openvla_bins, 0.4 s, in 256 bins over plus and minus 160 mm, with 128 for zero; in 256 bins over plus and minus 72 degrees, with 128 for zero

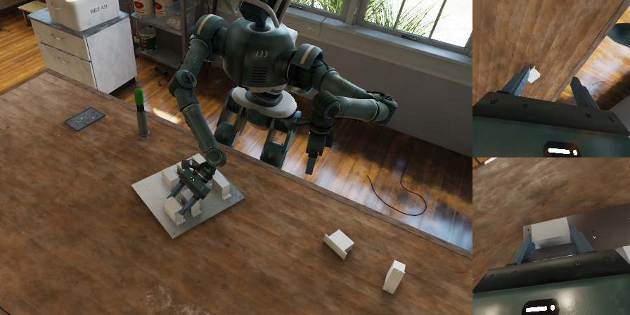R -203 161 1325, -65 76 4, -62 -56 55, 66. L 231 9 1192, -5 73 68, 27 -65 71, 82. Base. Camera 1091, 5 -73 -68

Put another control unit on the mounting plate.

127 130 130 128 128 128 130 128 128 128 128 128 128 189 128 128 128
